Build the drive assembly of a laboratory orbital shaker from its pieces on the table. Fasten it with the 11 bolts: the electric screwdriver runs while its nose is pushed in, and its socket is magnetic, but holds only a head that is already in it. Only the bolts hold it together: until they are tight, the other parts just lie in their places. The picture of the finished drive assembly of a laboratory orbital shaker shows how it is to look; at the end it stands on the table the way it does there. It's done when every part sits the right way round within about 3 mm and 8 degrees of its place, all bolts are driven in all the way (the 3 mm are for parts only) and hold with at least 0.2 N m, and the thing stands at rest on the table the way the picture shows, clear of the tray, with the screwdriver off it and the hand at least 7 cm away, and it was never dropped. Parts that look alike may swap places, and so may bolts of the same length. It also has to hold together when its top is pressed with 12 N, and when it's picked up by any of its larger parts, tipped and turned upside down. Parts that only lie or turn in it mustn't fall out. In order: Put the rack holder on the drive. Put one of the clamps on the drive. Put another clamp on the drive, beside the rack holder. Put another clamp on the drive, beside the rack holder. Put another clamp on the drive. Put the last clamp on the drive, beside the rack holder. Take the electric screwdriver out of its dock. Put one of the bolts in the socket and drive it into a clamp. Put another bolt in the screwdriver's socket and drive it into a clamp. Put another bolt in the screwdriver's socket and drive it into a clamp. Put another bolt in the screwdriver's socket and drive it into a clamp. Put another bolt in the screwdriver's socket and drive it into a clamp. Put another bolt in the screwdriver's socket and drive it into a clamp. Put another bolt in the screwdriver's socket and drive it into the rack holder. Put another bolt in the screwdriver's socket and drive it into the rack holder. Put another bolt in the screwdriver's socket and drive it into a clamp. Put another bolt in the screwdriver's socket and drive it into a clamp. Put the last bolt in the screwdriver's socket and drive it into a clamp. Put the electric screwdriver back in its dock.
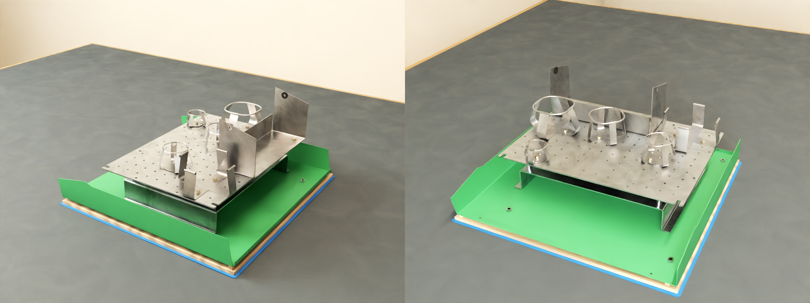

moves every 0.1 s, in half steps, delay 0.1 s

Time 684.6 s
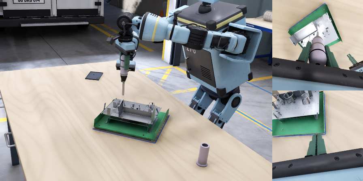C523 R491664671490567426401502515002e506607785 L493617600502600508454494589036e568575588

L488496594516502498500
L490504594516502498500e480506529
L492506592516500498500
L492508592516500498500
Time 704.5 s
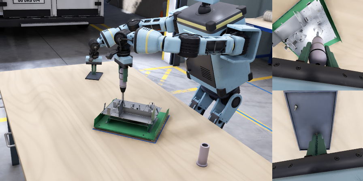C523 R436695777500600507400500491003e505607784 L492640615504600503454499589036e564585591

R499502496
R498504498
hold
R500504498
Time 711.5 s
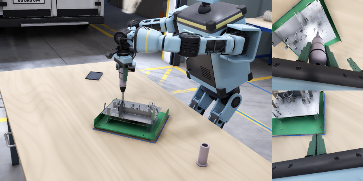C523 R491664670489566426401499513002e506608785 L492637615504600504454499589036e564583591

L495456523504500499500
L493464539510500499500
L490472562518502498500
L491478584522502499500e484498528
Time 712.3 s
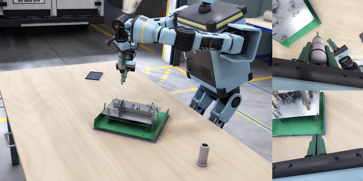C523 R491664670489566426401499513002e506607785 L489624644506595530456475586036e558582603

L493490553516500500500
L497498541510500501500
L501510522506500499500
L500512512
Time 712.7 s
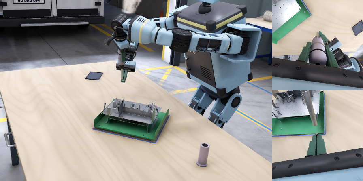C523 R491664670489566426401499513002e506607785 L488624653506592538456469584036e557584607

L501510504
hold
hold
hold
hold
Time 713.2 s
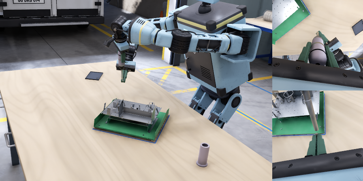C523 R491664670489566426401499513002e506607785 L488626654506592538456468584036e557585607

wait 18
L502500502
L503504504
R500498500 L504506503
L505504505
L503502504
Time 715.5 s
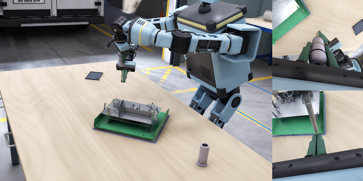C523 R491664670489566426401499513002e506607785 L489627654506592538456468584036e557586606

L500502502
L500502502
L502502502
L502502502
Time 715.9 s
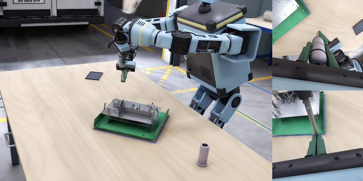C523 R491664670489567426401499513002e506607785 L489628655506592538456468584036e557586606

L502502502
hold
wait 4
L500502502
R500498500 L501506504
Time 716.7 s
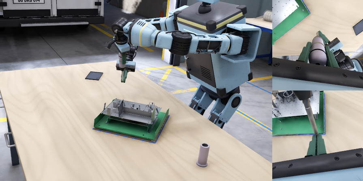C523 R491665670489567426401499513002e506607785 L489628655506592538456468584036e557586605

L501508506
L501508506
L501508506
L503508506
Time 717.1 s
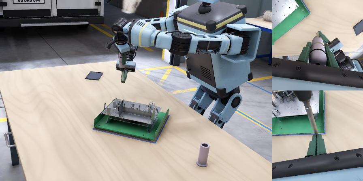C523 R491665671489567427401499514002e506607785 L489629656506592538456468584035e557587606

hold
hold
hold
L500500502
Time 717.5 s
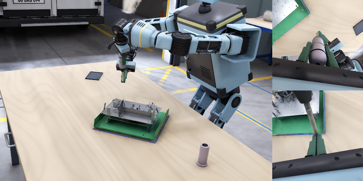C523 R491665671489567427401499514001e506607785 L489629656506592538456468584036e557587606

L500498500
L500496498
L502496498
hold
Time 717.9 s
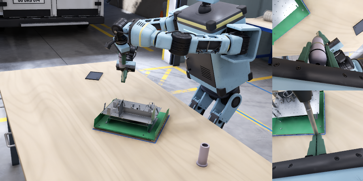C523 R491664670489567426401499513001e506607785 L489629655506592538456468584036e557587606

hold
hold
hold
hold
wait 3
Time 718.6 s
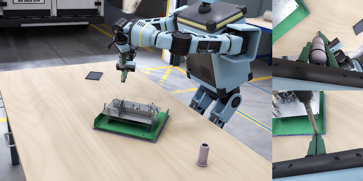C523 R491664670489567426401499513001e506607785 L489629655506592538456468584036e557587605

hold
hold
hold
hold
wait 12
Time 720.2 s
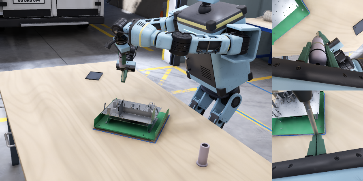C523 R491664670489567426401499513001e506607785 L489629655506592538456468584036e557587605

hold
hold
hold
hold
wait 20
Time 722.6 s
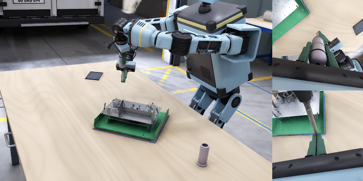C523 R491664670489567426401499513001e506607785 L489629655506592538456468584036e557587605

hold
hold
hold
hold
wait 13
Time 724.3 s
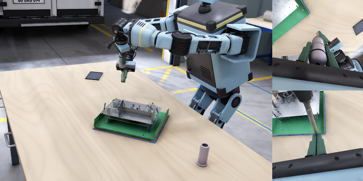C523 R491664670489567426401499513001e506607785 L489629655506592538456468584036e557587605

hold
hold
hold
hold
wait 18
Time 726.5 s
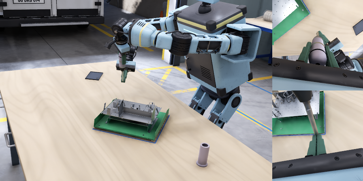C523 R491664670489567426401499513001e506607785 L489629655506592538456468584036e557587605

hold
hold
R500500500500500500514
R500500500500500500511
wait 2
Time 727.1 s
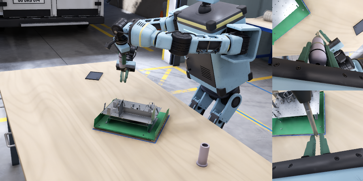C523 R491664670489567426401499513012e506607785 L489629655506592538456468584036e557587606

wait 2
R500498502 L500496500
R501494506 L500490498
R502488514500500500497 L499482492
R499484526502500498500 L498480484498500502500
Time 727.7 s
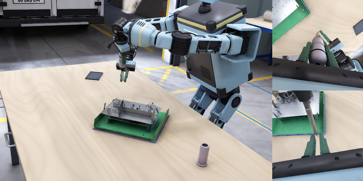C523 R491663672489567426401499513008e507606786 L489627655506592538456468584036e557586606

R495486535505502495500 L498486472492500503500e505480489
R486498544509506491500 L502496451486500502500
R475510554514508486500 L503502429482498502500
R463520569522510481500 L502504409476496505500
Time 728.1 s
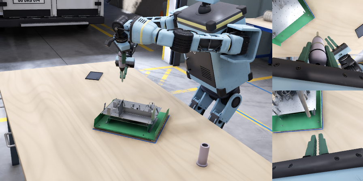C523 R488663681491572431402505517008e509602792 L489626645504595529456475586036e559583602

R456526582527514476500 L502508397471496506500
R453530589529516476500e506482513 L502512393470498504500e520482465
R450530591531518476500 L503514401472498504500
R450528591533520475500 L504514421478498503500
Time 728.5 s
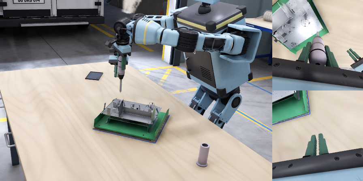C523 R478669700499586449406517531008e511599795 L490629622500600508454493589036e563580594

R451524589533520477500 L505514447484498504500
R450526593534520479500 L504530467490498501500
R450528597536522481500 L502538486494500501500
R450526597536522483500e489492481 L499530494498500500500
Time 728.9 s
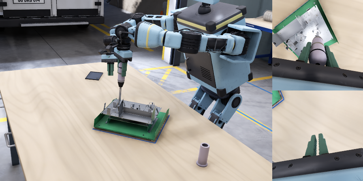C523 R468674720507595471416522550008e510598794 L490635614499600500454500589036e564582590

R448524598536522485500 L500518498
R448526596537522489500
R452534595537522489500 L502506500
R450526591537522491500
